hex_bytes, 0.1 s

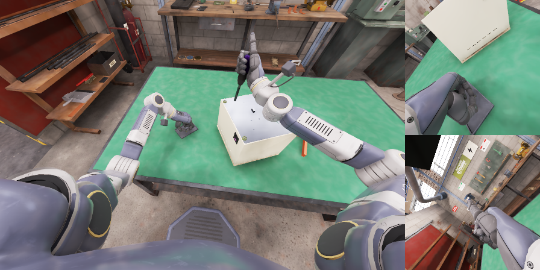R 96 217 488, -87 -17 46, 48 -14 86, 0, tips 65 95 80, 22 35 63, 6 31 58, -11 28 52, -28 41 70. L -92 603 454, 2 100 -8, -97 0 -24, 0, tips 18 -41 106, 19 -54 107, 7 -43 69, -10 -41 62, -22 -39 56. Base. Camera 1380, 0 82 58, 100 0 0

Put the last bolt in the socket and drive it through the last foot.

7FA79C869800800800FFF8008008008008008008008008008008008008008008007BA8447CD79877C812FFF800800800800800800800800800800800800800800800800800800
